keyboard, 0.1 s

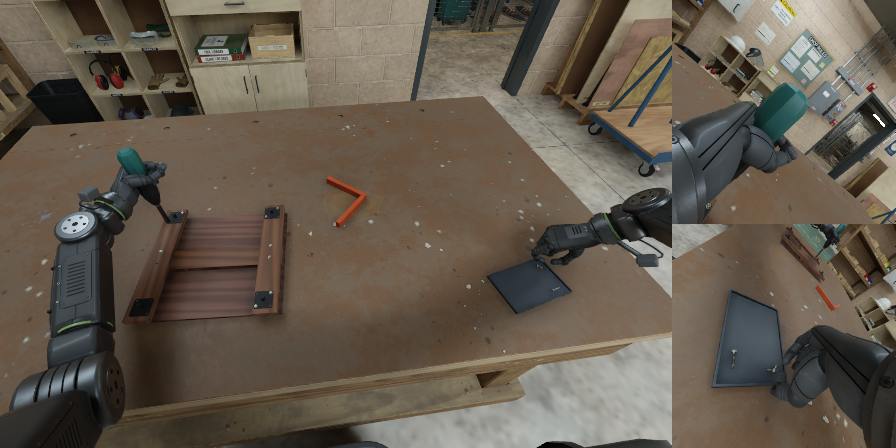R 472 574 383, -1 100 1, -97 -1 22, 4, tips 14 28 91, 15 52 92, 6 37 62, -9 34 55, -18 33 49. L -375 413 530, 80 1 60, 60 9 -80, 0, tips 12 -37 97, 18 -23 94, 6 -33 65, -8 -32 64, -19 -31 62. Base. Camera 597, 0 76 66, 100 0 0

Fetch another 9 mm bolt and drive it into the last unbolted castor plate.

R> x1
